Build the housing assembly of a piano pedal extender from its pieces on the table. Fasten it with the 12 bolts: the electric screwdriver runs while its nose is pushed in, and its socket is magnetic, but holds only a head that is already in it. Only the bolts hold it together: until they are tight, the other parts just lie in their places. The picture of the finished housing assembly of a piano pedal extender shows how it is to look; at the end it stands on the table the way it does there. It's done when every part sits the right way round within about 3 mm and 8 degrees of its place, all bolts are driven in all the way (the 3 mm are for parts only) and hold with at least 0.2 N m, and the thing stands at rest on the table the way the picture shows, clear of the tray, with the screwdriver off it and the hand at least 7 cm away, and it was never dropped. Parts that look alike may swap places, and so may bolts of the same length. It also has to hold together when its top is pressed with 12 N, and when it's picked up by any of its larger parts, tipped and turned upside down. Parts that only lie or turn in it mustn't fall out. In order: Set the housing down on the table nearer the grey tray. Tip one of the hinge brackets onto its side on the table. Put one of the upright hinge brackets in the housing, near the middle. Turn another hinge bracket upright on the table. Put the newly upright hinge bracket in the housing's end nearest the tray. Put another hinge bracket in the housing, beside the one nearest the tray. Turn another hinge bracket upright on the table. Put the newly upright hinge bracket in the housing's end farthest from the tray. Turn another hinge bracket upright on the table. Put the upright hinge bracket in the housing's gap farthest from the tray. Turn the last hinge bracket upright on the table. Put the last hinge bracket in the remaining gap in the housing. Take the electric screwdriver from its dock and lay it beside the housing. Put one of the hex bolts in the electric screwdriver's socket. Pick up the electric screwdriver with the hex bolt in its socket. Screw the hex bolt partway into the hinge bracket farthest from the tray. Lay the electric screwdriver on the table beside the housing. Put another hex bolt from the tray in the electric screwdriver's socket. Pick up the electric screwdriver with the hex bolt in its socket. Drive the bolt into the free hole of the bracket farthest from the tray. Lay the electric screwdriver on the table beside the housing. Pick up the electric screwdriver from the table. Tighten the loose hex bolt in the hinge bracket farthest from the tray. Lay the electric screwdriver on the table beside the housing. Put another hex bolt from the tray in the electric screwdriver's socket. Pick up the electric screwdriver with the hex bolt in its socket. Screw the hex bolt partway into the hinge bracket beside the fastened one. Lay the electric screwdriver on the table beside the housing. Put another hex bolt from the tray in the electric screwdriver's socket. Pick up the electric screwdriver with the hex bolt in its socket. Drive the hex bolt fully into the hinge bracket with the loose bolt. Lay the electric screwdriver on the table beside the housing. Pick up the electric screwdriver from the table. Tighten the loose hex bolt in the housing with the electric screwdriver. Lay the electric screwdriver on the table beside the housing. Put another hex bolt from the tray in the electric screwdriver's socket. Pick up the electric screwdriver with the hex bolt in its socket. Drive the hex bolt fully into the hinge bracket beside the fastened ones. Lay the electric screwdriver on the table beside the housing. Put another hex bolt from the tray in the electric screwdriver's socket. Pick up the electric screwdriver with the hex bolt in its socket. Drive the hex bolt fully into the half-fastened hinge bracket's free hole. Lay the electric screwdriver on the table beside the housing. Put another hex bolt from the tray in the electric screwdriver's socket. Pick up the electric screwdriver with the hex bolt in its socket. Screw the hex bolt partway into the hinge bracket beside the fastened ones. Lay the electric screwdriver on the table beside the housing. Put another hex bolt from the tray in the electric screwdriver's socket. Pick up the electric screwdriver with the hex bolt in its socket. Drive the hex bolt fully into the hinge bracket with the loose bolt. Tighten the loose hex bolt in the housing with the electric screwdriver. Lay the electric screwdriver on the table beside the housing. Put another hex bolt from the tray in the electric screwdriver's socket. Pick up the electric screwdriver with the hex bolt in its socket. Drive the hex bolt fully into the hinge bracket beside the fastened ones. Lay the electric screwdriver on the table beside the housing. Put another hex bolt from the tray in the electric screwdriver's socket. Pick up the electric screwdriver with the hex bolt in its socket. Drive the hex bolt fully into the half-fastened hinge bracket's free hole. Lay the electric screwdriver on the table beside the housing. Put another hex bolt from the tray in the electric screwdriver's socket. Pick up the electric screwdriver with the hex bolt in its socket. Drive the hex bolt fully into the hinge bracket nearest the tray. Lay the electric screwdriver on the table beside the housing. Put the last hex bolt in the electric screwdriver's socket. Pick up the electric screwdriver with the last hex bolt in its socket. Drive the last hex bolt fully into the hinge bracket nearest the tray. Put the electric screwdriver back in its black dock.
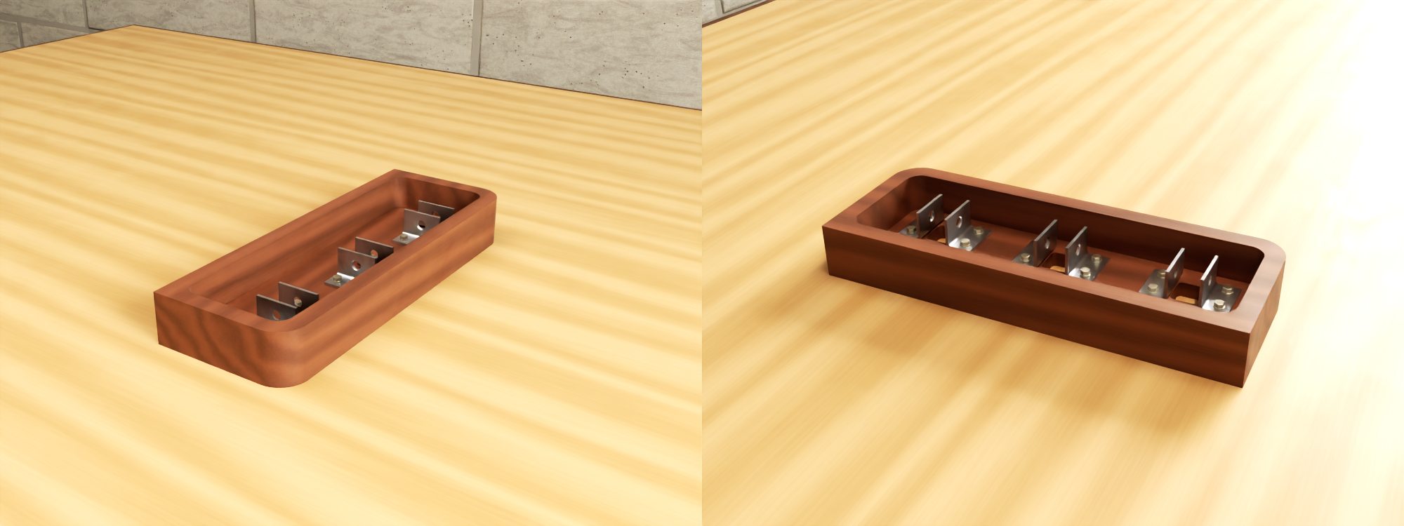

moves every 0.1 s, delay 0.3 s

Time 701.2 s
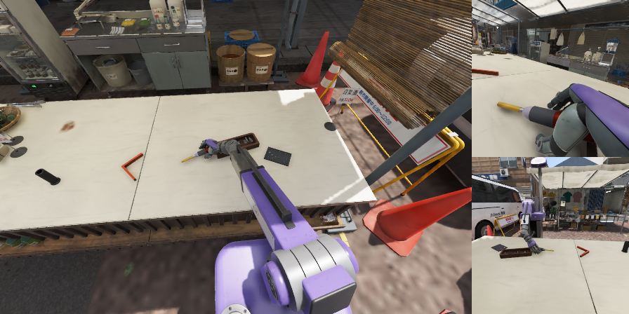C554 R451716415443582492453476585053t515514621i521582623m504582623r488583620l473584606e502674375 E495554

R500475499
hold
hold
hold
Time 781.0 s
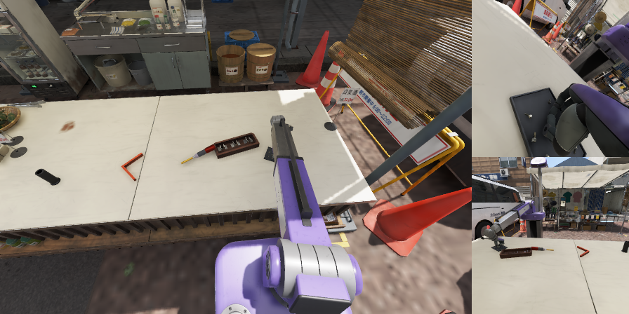C554 R563725409499600499517500402000t518543602i520554602m507533577r492529570l484530560e553667412 E495554

Rm500500497
Rm500501498r500500497
Rm500501498
hold
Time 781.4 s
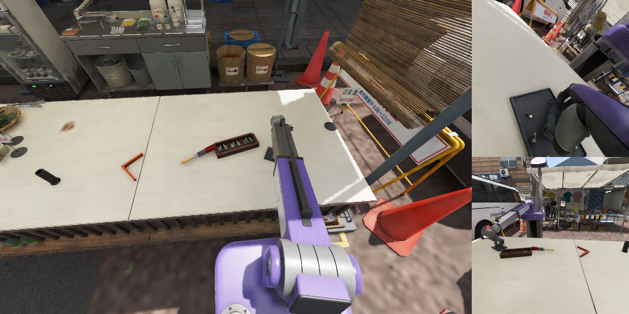C554 R563725409499600499517500402000t518543603i520554602m507532572r492529566l483531557e553667412 E495554

hold
R500498499t500504498
R500495499t500503498i500497498
R498491500
R495488500t500502499i500498499m500500501
R492488501m500500502r500501499l501500502
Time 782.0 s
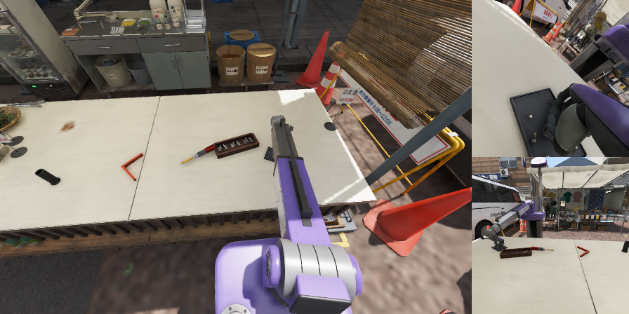C554 R563725409499600499517500402000t518543603i520554602m507533570r492529564l483531557e553667412 E495554

R490491501
R492495500m500500502r499501500l501500503
Rm500500502
R499499499r499500500
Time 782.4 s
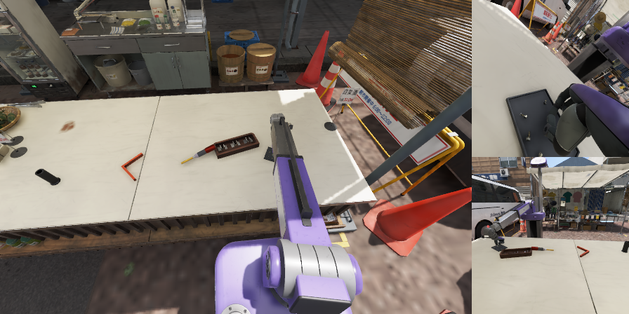C554 R561721409499600499517500402000t518543603i520554602m507533570r492529564l483531557e551664412 E495554

Rm500500502l500500502
hold
hold
Rr500500499l501500502
hold
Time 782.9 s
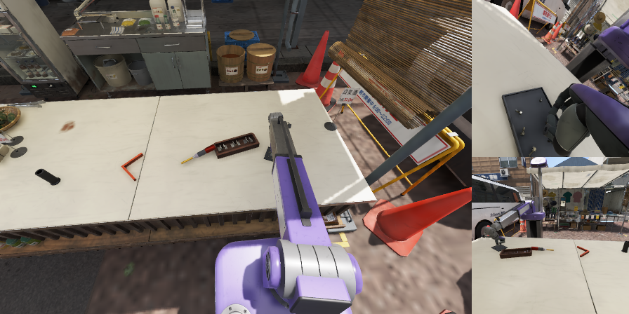C554 R559720409499600499517500402000t518543603i520554602m507532574r492529566l483531559e549663412 E495554

hold
R498498499500499500500r500500499
R490494495500496500500m500501501
R480490491500491500500
R466488487500485500500
R456489486500479500500
R447490487499473500500
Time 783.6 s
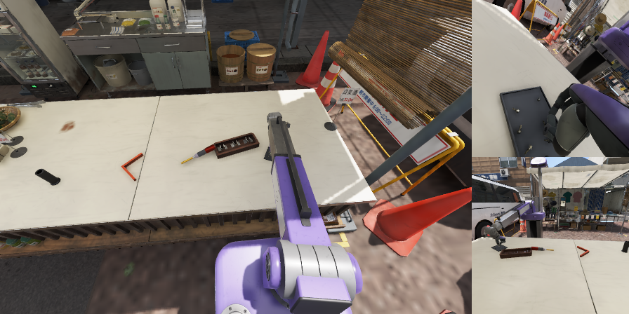C554 R557719409499600499520499402000t518543603i520554602m507533574r492529567l483531559e548663411 E495554

R445492488499469500500
R444495489498465500500
R445497490498464501500
R446498492498463501500
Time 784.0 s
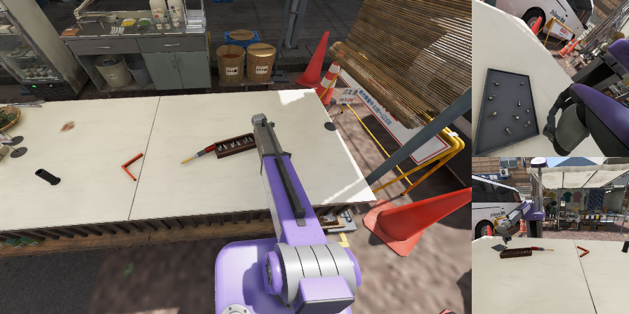C554 R540715404499600499548499412000t518543603i520554602m507533575r492529567l483531559e529659404 E495554

R446497493499462501500
R448496493499462500500
R450496494499462500500
R451497494499462499500
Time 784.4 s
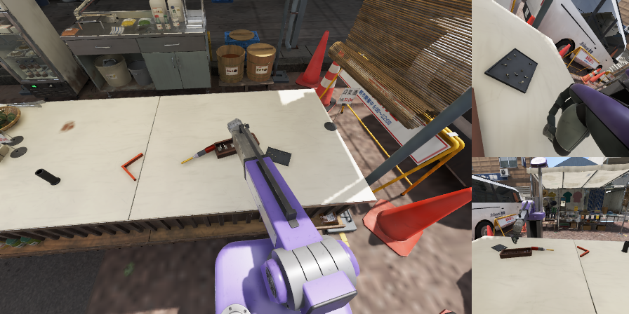C554 R519714400500600496583498444000t518543603i520554602m507533575r492529567l483531559e503658393 E495554

R452499495500462500500
R453501495500462500500
R454501496500461500500
R455501496500462499500
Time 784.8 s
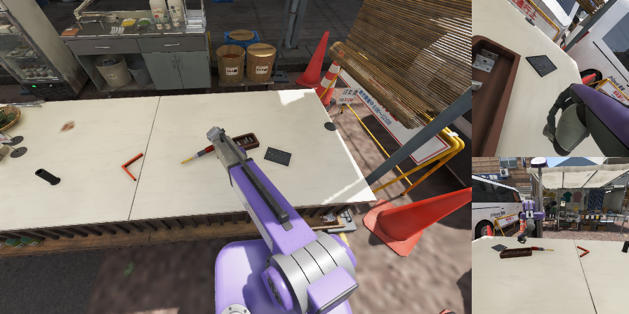C554 R500714398503600495600496491000t518543603i520554602m507533575r492529567l483531559e483657379 E495554

R455500495500462500500
R455500495500462500500
R454500494500461500500
R451500495501462500500
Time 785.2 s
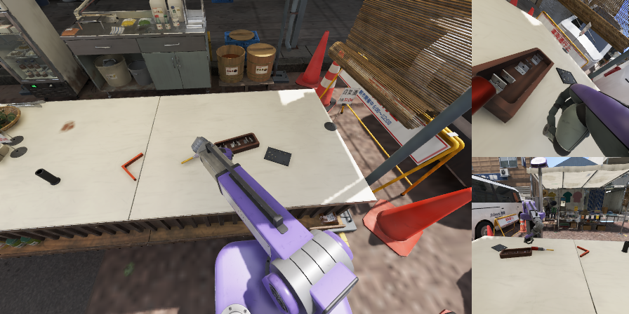C554 R482714397506600497591495541000t518543603i520554602m507533575r492529567l483531559e470658365 E495554

R449500495501462500500
R448500496501462500500
R448501496501462500500
R446503496501462500500
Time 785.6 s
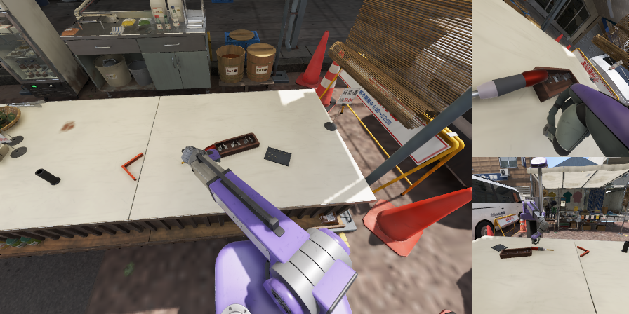C554 R464715395509600500560495580000t518543603i520554602m507533575r492529567l483531559e462658353 E495554

R444505496501463501500
R443506497501466501500
R442507499500469501500
R447508501500475501500
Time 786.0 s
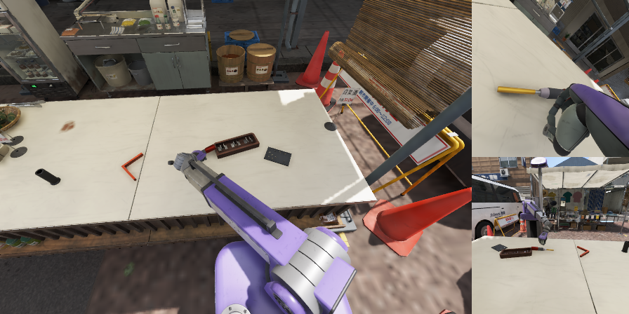C554 R444716394509599505514493599000t518543603i520554602m507533575r492529567l483531559e456659346 E495554

R457509504500481502500
R471512505501486502500
R483513506500491502500
R494509504
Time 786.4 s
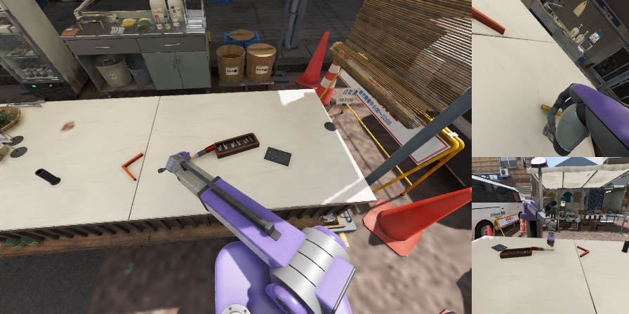C554 R423719394507599509476493597000t518543603i520554602m507533575r492529567l483531559e448662346 E495554

R499503502500499501500
hold
hold
hold
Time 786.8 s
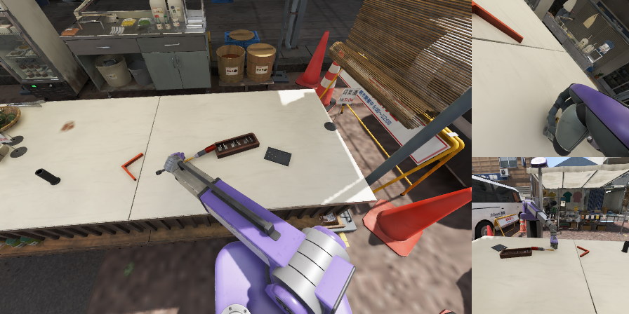C554 R416723395505599509465493594000t518543603i520554602m507533575r492529567l483531559e444666349 E495554

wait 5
R503494500
R506488501
R513485503
R518487505
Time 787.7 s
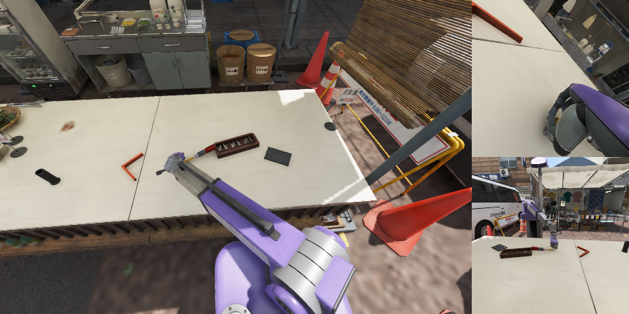C554 R416723395505599510466492594000t518543603i520554602m507533575r492529567l483531559e444666349 E495554

R523491507
R523494508
R517497506
hold
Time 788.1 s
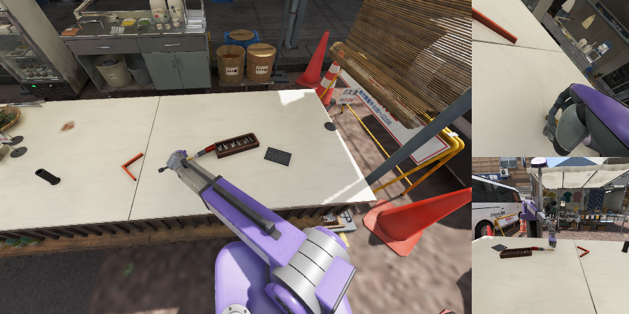C554 R421718397504599510466492594000t518543603i520554602m507533575r492529567l483531559e448663350 E495554

hold
hold
hold
R501499499
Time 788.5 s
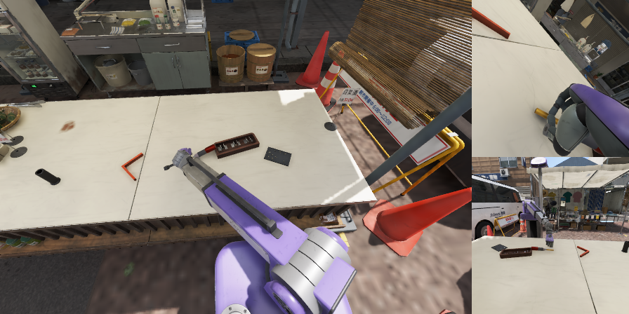C554 R426718399504599510466492594000t518543603i520554602m507533575r492529567l483531559e453661351 E495554

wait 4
R499499499
R488501497
R477503495
R473506494
R478507495
R488512498500499500500
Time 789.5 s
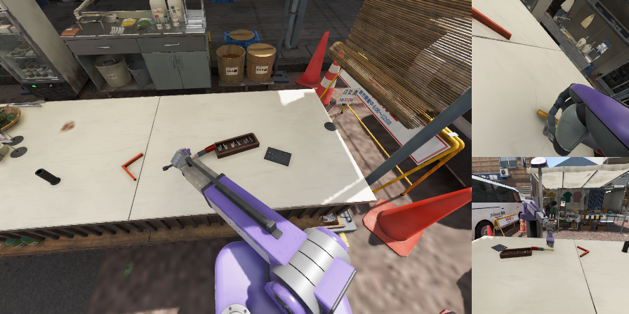C554 R423718398504599510466492594000t518543603i520554602m507533575r492529567l483531559e452662351 E495554

R496515502
R502513503
R504508502
R504502501
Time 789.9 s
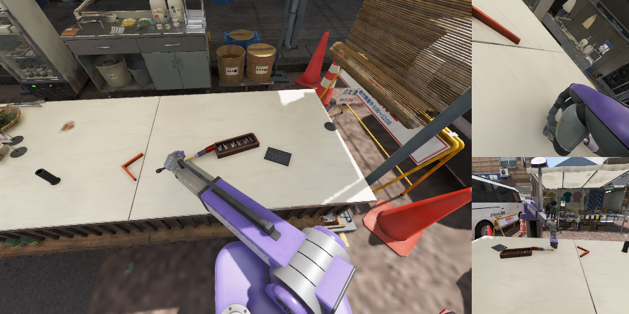C554 R416722397505599510465492593000t518543603i520554602m507533575r492529567l483531559e444665350 E495554

hold
R501498500
hold
hold
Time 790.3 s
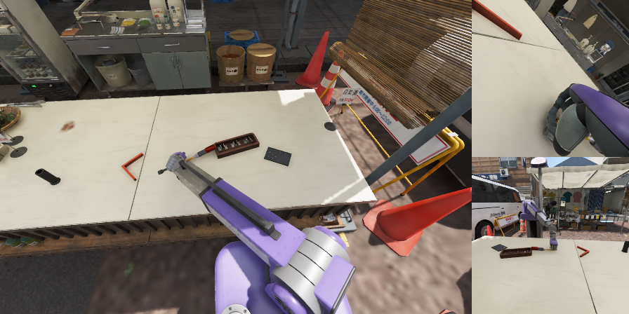C554 R417725398505599510465492593000t518543603i520554602m507533575r492529567l483531559e445668351 E495554

hold
R502499500
R503499500
R503499501
R503499501
hold
R501499501500499500500
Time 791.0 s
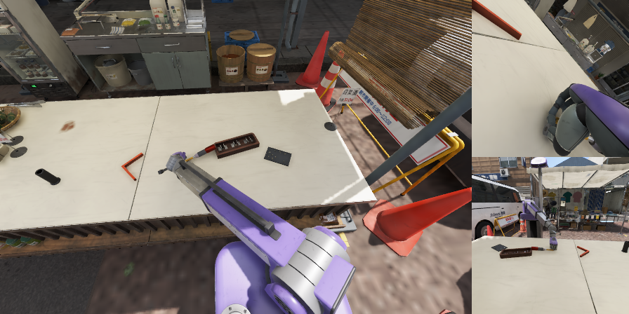C554 R417725398505599510465492593000t518543603i520554602m507533575r492529567l483531559e445668351 E495554

R501499501500497500500
R501499501500494500500
R502499500500492500500
R502499499501492500500
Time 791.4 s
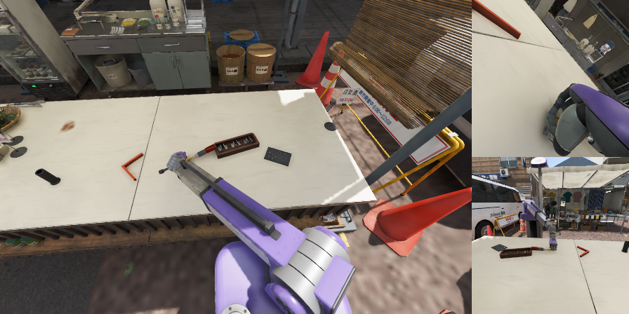C554 R418725398505599510465492593000t518543603i520554602m507533575r492529567l483531559e445668352 E495554

R502499499502493500500
R502500499503496500500
R502500499504498499500
R501500499503500498500
